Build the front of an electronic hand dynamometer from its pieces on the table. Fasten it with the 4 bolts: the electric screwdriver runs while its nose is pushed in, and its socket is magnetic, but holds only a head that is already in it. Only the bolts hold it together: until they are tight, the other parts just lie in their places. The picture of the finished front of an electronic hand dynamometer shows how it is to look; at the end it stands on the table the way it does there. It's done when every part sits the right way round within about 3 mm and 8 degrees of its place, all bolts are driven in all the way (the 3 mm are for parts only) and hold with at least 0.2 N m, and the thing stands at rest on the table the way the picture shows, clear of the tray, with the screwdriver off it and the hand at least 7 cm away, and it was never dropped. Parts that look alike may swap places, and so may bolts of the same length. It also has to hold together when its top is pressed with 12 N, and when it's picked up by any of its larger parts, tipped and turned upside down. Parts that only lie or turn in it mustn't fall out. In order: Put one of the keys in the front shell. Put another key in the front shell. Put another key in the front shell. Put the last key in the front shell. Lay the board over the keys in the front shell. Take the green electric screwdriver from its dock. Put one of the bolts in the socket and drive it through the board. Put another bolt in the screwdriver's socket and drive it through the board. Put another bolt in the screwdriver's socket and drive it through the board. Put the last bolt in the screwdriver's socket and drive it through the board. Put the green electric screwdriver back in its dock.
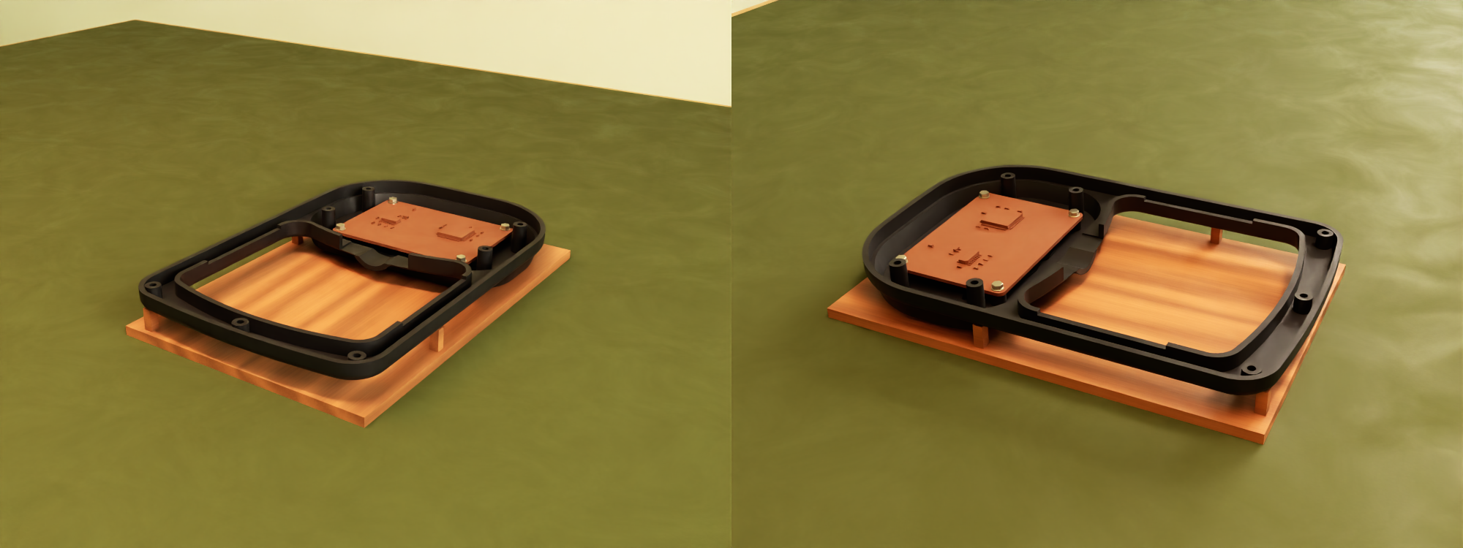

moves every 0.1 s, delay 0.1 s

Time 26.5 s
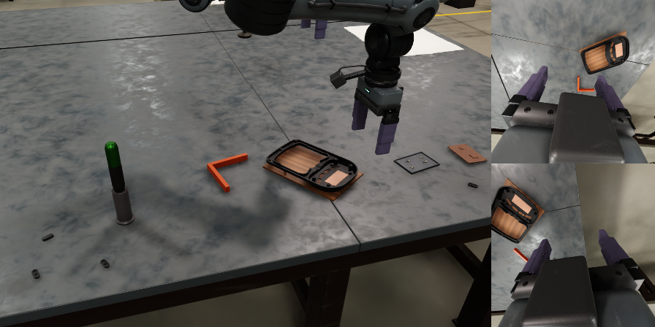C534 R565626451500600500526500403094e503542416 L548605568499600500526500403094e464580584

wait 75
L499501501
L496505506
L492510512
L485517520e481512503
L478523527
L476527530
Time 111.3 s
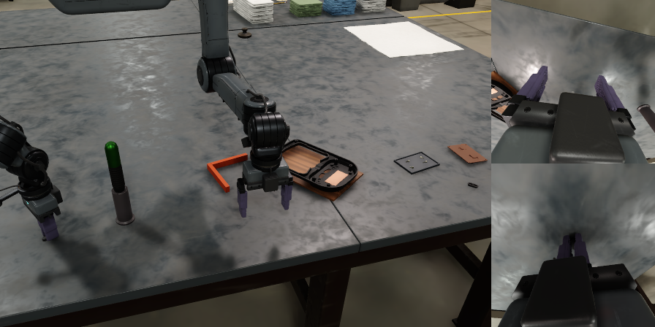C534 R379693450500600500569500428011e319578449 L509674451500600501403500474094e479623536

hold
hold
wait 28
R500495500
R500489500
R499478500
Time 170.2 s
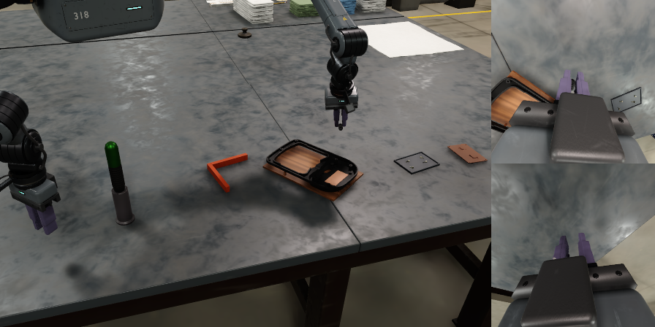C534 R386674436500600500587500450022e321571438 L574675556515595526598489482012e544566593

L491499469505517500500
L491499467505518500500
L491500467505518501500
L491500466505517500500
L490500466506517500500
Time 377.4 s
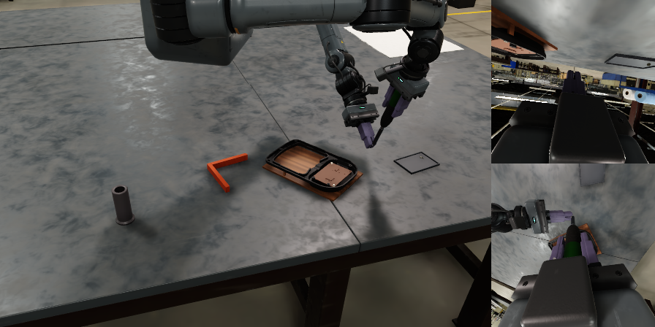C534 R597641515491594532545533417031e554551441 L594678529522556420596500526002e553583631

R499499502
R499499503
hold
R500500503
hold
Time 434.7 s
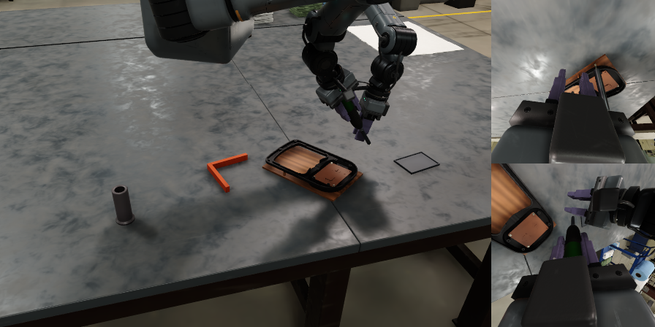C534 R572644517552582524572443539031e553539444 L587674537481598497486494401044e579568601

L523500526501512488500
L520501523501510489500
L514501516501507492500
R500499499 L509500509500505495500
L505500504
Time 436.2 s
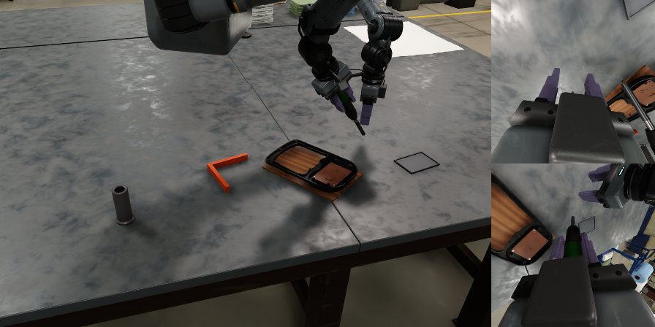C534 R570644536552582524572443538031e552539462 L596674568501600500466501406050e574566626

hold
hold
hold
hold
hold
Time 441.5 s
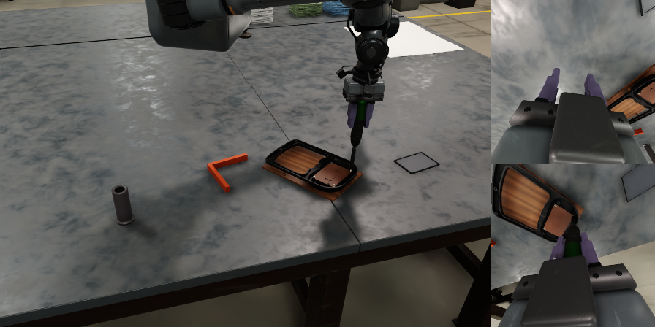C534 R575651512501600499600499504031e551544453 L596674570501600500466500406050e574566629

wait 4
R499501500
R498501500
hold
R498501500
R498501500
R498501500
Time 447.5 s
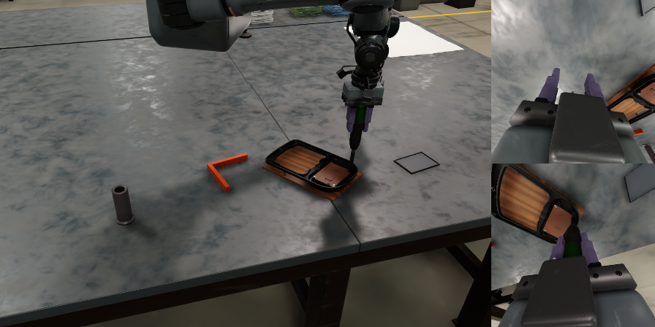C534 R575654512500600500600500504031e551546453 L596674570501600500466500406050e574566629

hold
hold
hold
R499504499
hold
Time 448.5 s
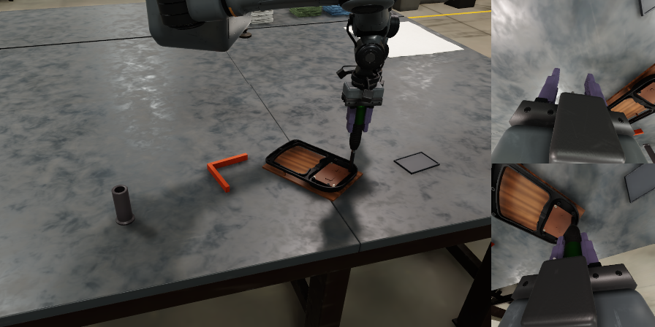C534 R575654512500600500600500504031e551546453 L596674570501600500466500406050e574566629

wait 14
R499500499
R497498499500500498500
R491500499500500493500
R486502498500500488500
R484502498500500487500
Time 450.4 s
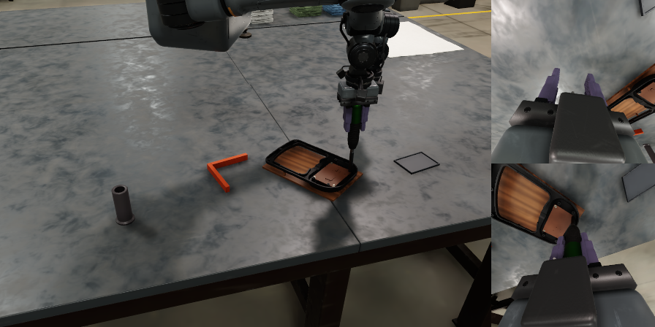C534 R571653512511599500599489504031e550545451 L596674570500600500466500406050e574566629

R485503498500500488500
R485504498500500488500e501500505
R484505498500500487500
R484506498500500487500
R484506498500500488500
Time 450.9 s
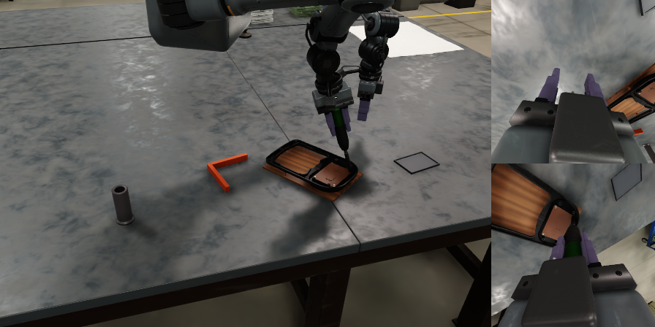C534 R562655511537593501593463504031e551546453 L596674570500600500466500406050e574566629

R485505499500500490500
R487503500500501492500
R492498500
R496495500500500499500
hold
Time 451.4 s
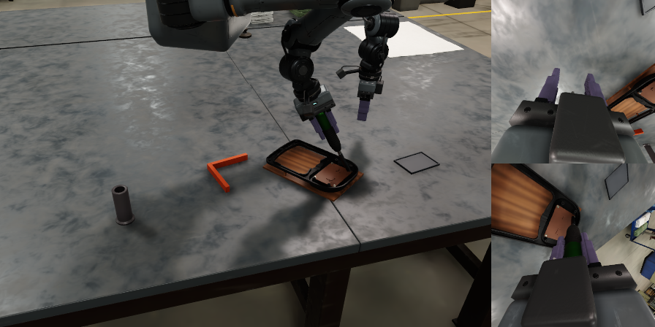C534 R557656511548588501587452503031e553549460 L596674570501600500466500406050e574566629

hold
hold
hold
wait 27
R499495500
R499488499
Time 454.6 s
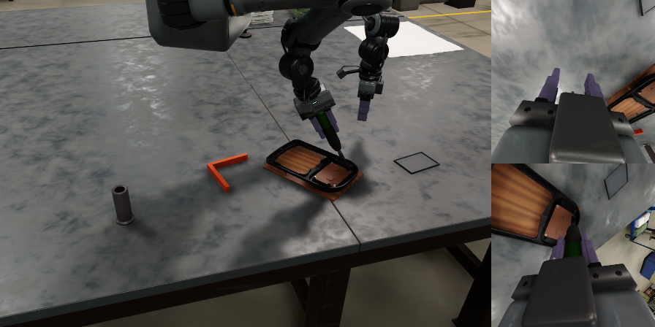C534 R557656511548588501587452503031e552548460 L596674570501600500466500406050e574566629

R503482499500500503500e497482491
R511480500499500509500
R519479501499500514500
R522480502499500517500
R522480502500500518500
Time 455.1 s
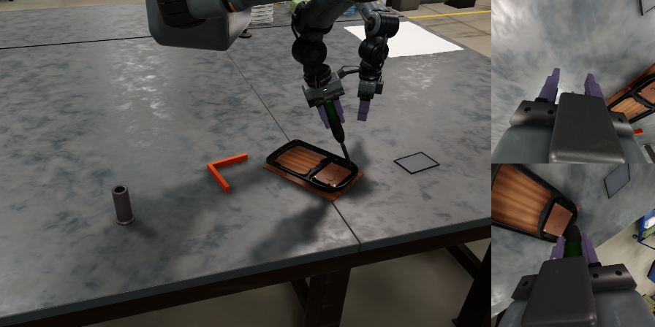C534 R562646511534594500594466503031e549539450 L596674570501600500466500406050e574566629

R522479502500500518500
R520481502500502517500
R517484503500505514500
R510490505500510510500
R500497506500515505500e502501509
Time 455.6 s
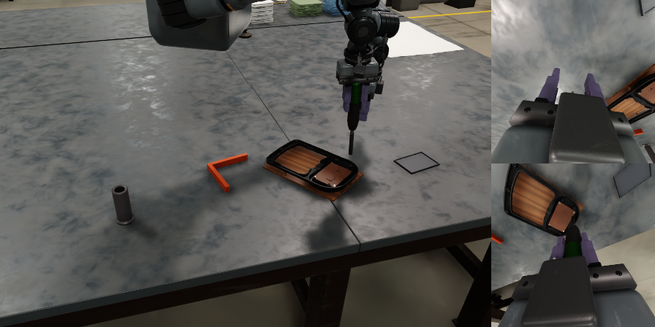C534 R572637512503600500600497498031e549536450 L596674570501600500466500406050e574566629

R494503508500517501500
R493505507500518500500
R494505507500518500500
R494505507500518500500
R493505508500518500500
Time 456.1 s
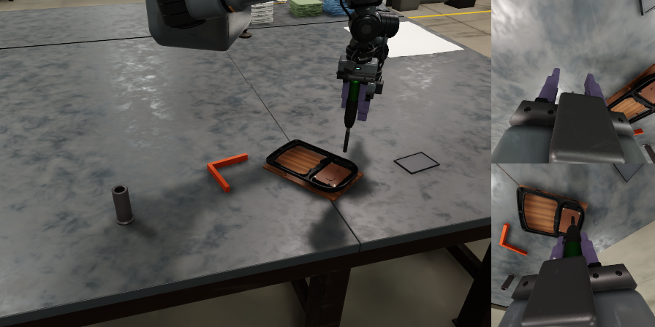C534 R570639516500600500594500465031e550540452 L596674570501600500466500406050e574566629

R493504508500518500500
R493504507500518500500
R493505507500518500500e502504506
R493507508500517500500e501497510
R494511507500515500500e501499510
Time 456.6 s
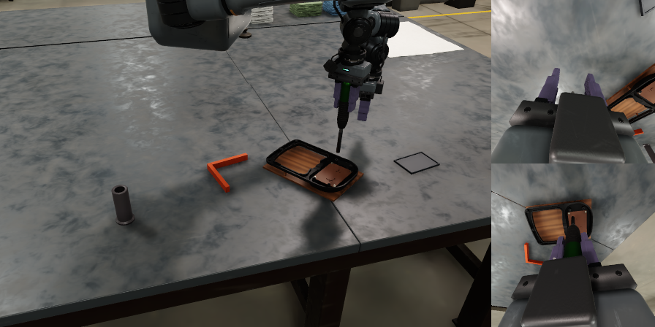C534 R566642520500600500576500435031e551543456 L596674570501600500466500406050e574566629

R495514504500510500500
R498515502500505500500
R500512500
hold
R500500500
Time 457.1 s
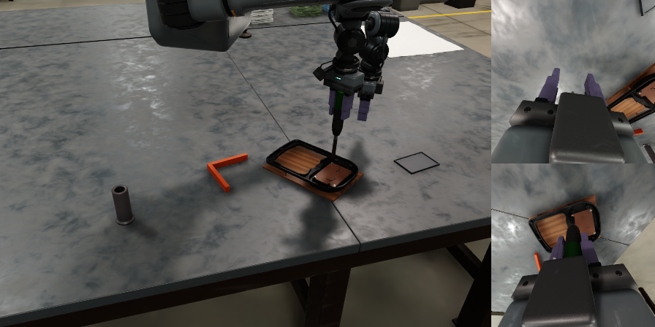C534 R564649522500600499567500426031e552547458 L596674570501600500466500406050e574566629

hold
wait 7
R500503500
R501506500
R501506501
R500504501
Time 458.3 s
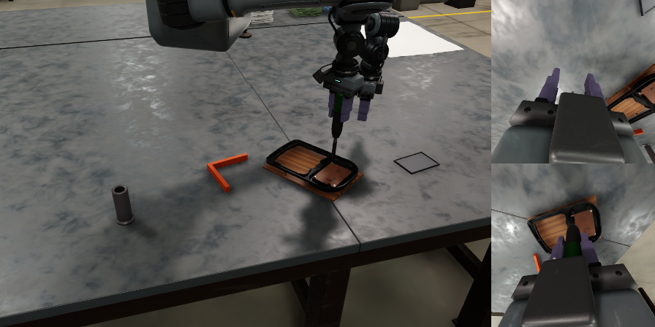C534 R564651522500600499567500426031e552549458 L596674570501600500466500406050e574566629

R500502500
R500501500
R501501500
R501502500
hold
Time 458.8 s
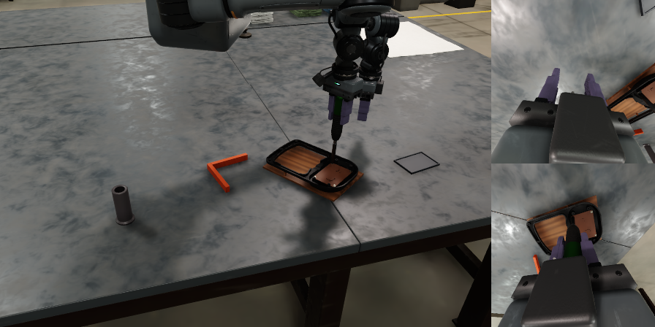C534 R564653522500600500567500426031e552550459 L596674570501600500466500406050e574566629

hold
hold
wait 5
R500501499
R499503499
R499504500
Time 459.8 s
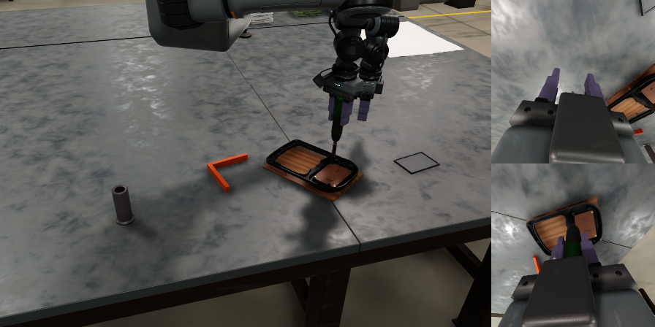C534 R564653522500600500567500426031e552550458 L596674570501600500466500406050e574566629

R499505500
hold
hold
hold
hold
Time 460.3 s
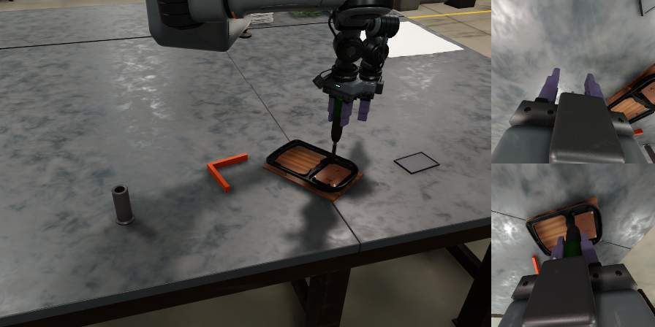C534 R564654522500600500567500426031e553550459 L596674570501600500466500406050e574566629

hold
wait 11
R500502499
R501500498501500501500
R504499495504500503500e498499487
R507501491507500506500
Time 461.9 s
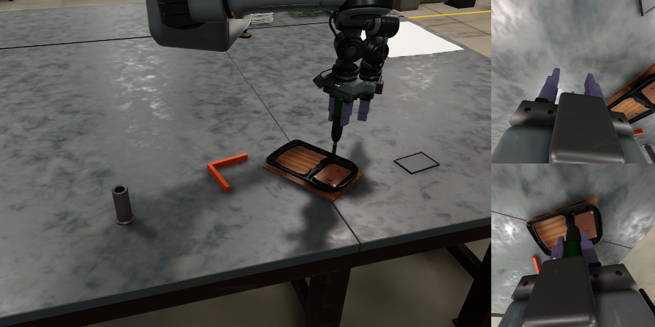C534 R565653522499600501567502426031e552550456 L596674570501600500466500406050e574566629

R510502489509501508500
R510503488510500508500
R510504488510500508500
R510505488509500508500
R510506488509500508500
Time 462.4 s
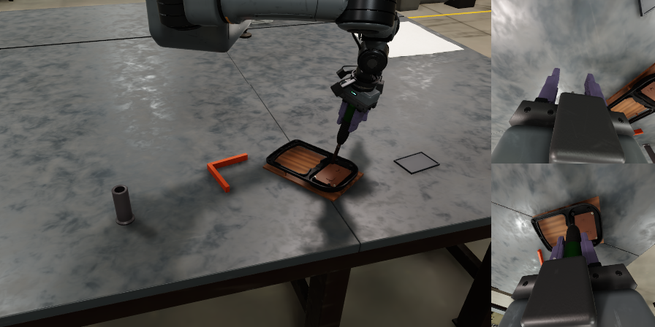C534 R570654515483597520565526428031e549555442 L596674569501600500466500406050e574566629

R509507488509500508500
R509507489509500508500e497509493
R508507490507500507500
R506503492505500505500
R504498494
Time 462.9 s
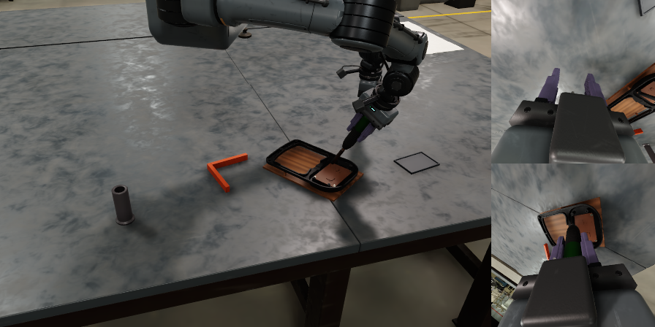C534 R575657509469588536559548435031e547560438 L596674570501600500466500406050e574565629

R502495497
hold
hold
R501499500
hold
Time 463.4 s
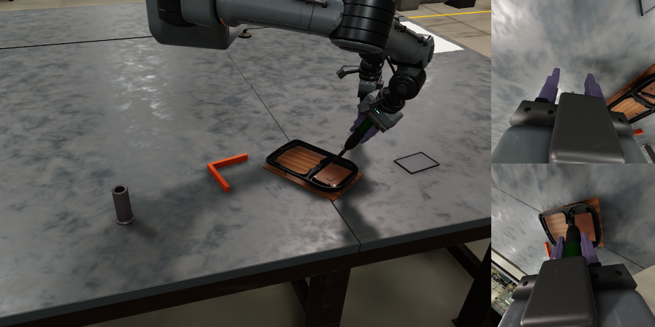C534 R576656508469588536559548435031e547559438 L596674570501600500466500406050e574565629

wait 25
R500498500
R501491499
R501484500499500499500
R496480505495500496500
R491480511491500492500
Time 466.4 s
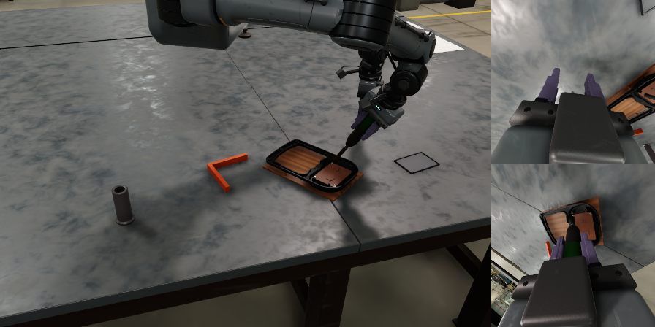C534 R576652508470589535560546434031e547555437 L596674570501600500466500406050e574565629

R487479515489500490500
R485479516487500489500e504474517
R485479516486500488500
R485480515487500488500
R486483507488504490500
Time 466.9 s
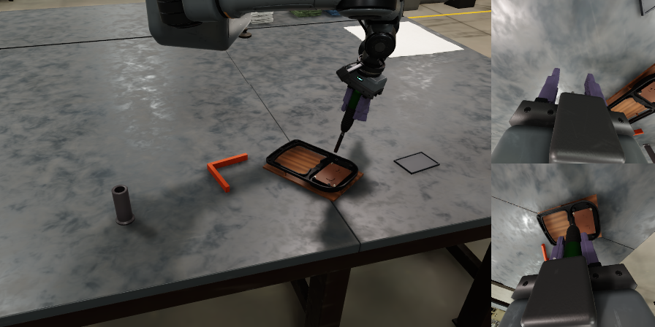C534 R569640517490599512566516427031e549542447 L596674570501600500466500406050e574565629

R488489495490508492500
R491498480494512496500
R494506467498516499500e494502475
R495510461500518500500
R495511462500518501500
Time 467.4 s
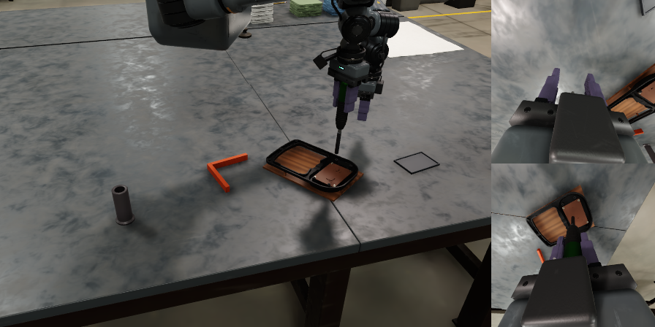C534 R563639508500600500549500413031e547540440 L596674570501600500466500406050e574565629

R497515468500515501500
R498517475500511500500
R499517486500507500500e496508491
R500515495
R500508499
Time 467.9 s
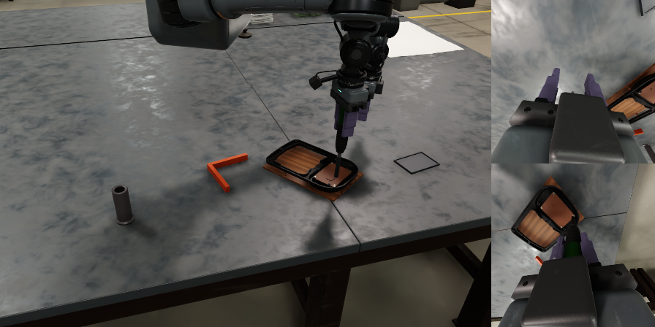C534 R562648494500600500529500404031e544546431 L596675569501600500466500406050e574566629

hold
hold
hold
hold
hold
hold
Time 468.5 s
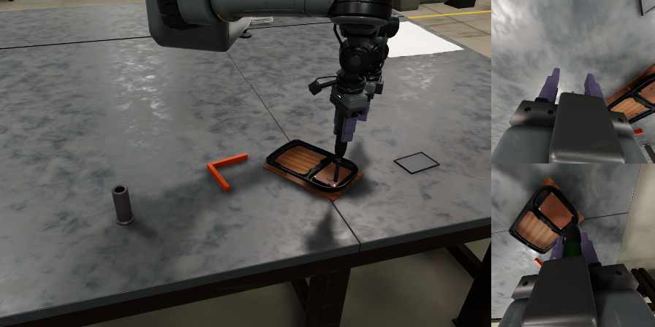C534 R561649494500600500529500404031e544547431 L596674570501600500466500406050e574566629

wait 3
R500501500
R499505500
R499506500
R499504500
R500502500
R500502500
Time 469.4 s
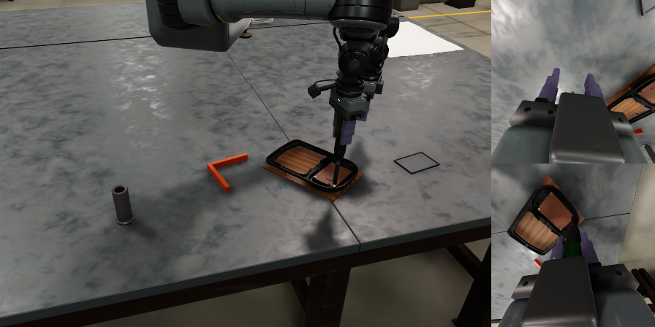C534 R561652494500600500529500404031e544548432 L596674570501600500466500406050e574566629

R500502500
R500502500
hold
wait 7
R499502500
R499503499
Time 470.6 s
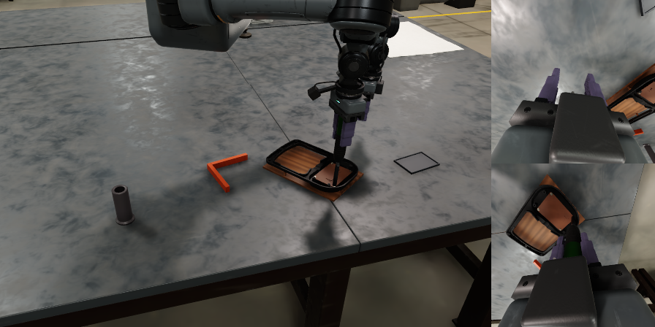C534 R561653494500600500529500404031e544549432 L596674570501600500466500406050e574566629

R498505500
R498505500
R499505500
hold
hold
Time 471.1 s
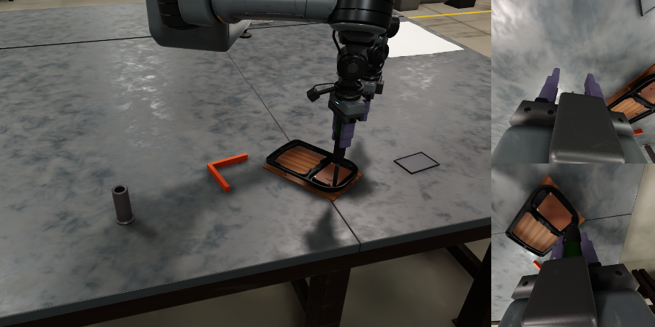C534 R561654494500600500530500405031e544550432 L596674570501600500466500406050e574566629

hold
hold
hold
hold
hold
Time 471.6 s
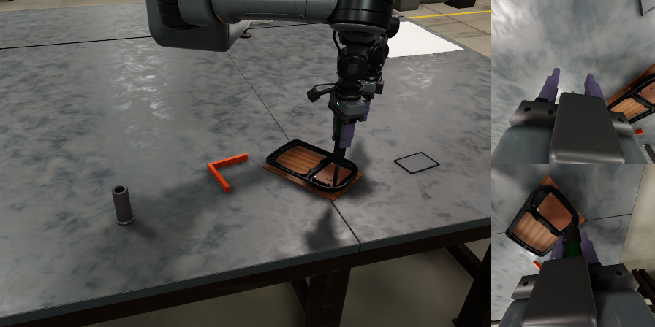C534 R561654494500600500529500404031e544550432 L596674570501600500466500406050e574566629

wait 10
R500501500
R502500500500500502500
R507500499501500506500
R511502497501501510500
R514504497501501512500
R514505497501500512500
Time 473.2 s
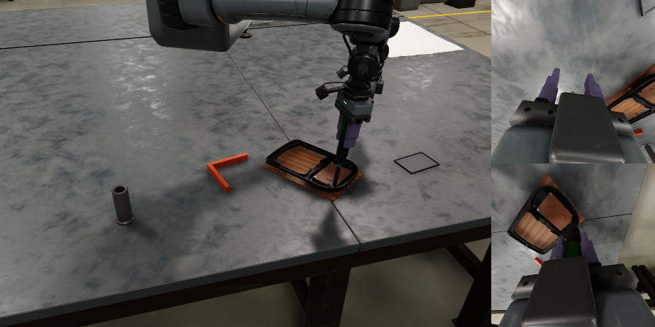C534 R565654494489599502528505404031e545551434 L596674570501600500466500406050e574566629

R514506497501499512500
R514507496501500512500
R514507496501500512500
R514507497501500512500e510507531
R513507497501500511500
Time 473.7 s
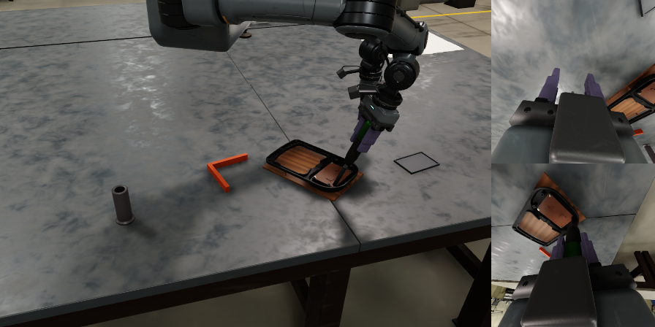C534 R574656492464593507526517405031e550555446 L596674570501600500466500406050e574565629

R512507498500499510500
R510503499500499506500e505503531
R507497500499500502500
R505495499
R502496500500500500500
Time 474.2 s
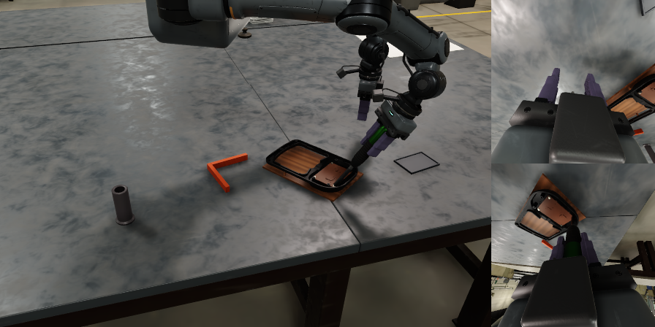C534 R579657491452588508523521405031e553557459 L596674570501600500466500406050e574565628

hold
hold
hold
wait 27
R501497500
R502491500e500490500
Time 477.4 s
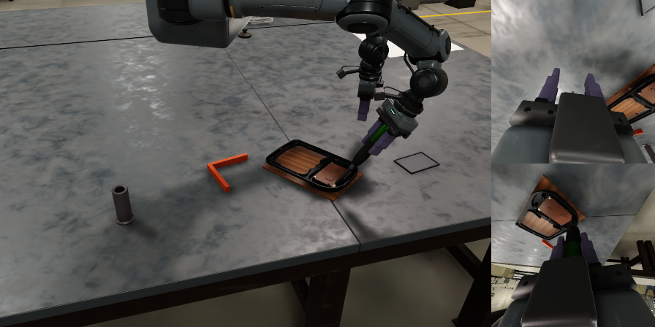C534 R579656491452588508523521405031e553556459 L596674570501600500466500406050e574565628

R500486500500500498500
R493482500499500494500e496479475
R488480501498500490500
R484482502498500486500
R480483503498500485500
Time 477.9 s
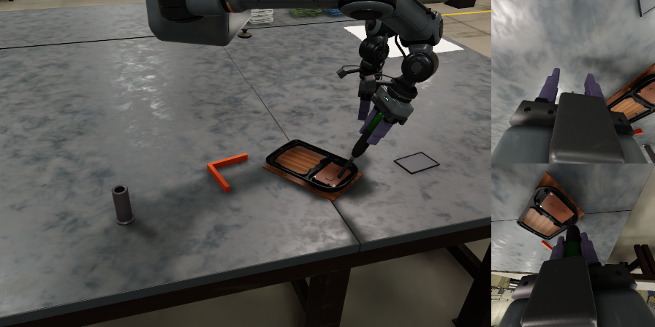C534 R575647492466594505526514405031e549546444 L596674570501600500466500406050e574564628

R480480504499500485500
R482480504499500485500e487481476
R482480503498500485500
R483482503498500487500
R487487502499500491500
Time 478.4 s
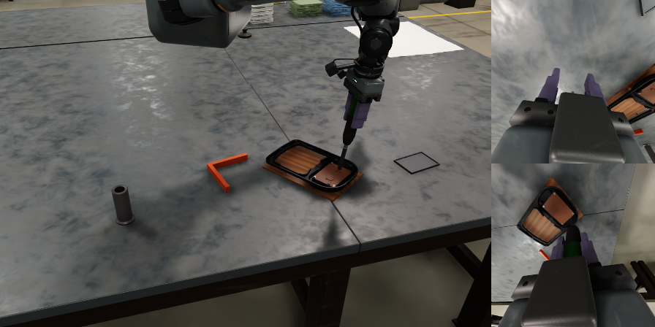C534 R564637494495600501529503404031e542536432 L596674570501600500466500406050e574565629

R492493500499500495500
R497497500
hold
R500499500500500500500
hold
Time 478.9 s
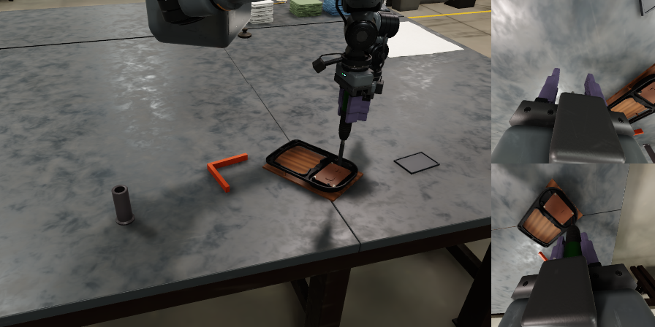C534 R562635494500600500529500404031e542535431 L596674570501600500466500406050e574565628

hold
hold
B498498500
R500499500500500499500 B494495500
B487490500
B481486500
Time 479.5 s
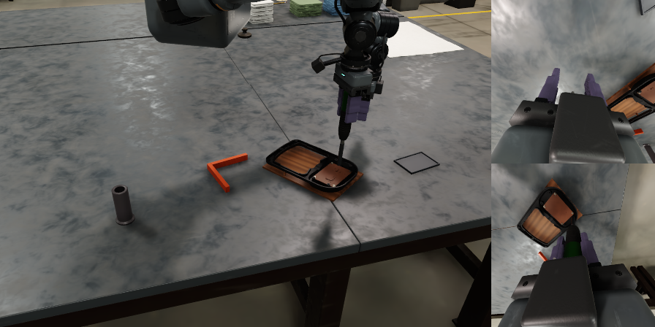C534 R561635493501600500529500404031e538535429 L595674569501600500466500406050e571565627

B475481500
B470477500
B465473500
B461470500
B457467501
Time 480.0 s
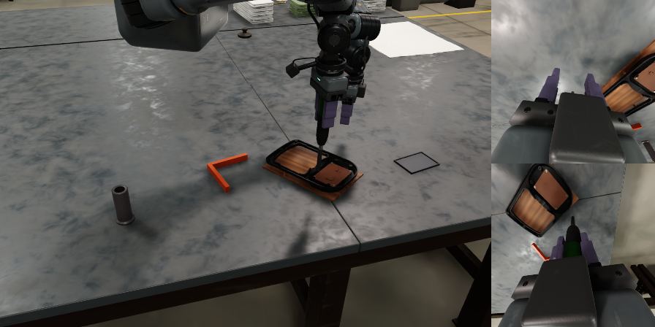C534 R542635485501600500529500404031e518535421 L576674561501600500466500406050e551565619

B453464501
B450461500
B448459500
B446458500
B445458500
